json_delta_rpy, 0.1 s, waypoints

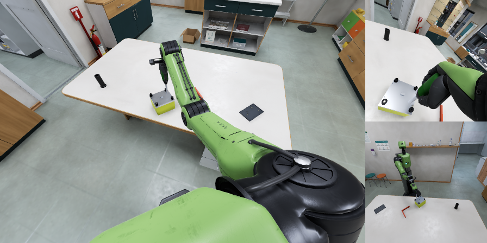R 732 -170 1028, -1 2 -100, 100 -6 -1, 28, tips 16 24 124, 24 66 125, 6 67 126, -10 43 56. Base. Head -22 56. Camera 117 -28 1505, 52 -21 -83, -38 -93 0

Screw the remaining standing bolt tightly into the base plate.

{"arm": {"position": {"x": -9.1, "y": 49.1, "z": 5.7}, "rotation": {"roll": -0.2, "pitch": -0.5, "yaw": 6.5}, "grip": 0.14, "thumb": {"thumb_x": 4.0, "thumb_y": 32.0, "thumb_z": -12.0}, "index": {"index_x": -2.4, "index_y": -16.0, "index_z": -5.1}, "middle": {"middle_x": -0.3, "middle_y": -15.6, "middle_z": -7.0}, "ring": {"ring_x": 0.0, "ring_y": -0.2, "ring_z": 0.4}}, "base": {"forward": 0.3, "left": 0.0, "turn_left": 0.1}, "head": {"pan": 0.0, "tilt": -0.2}}
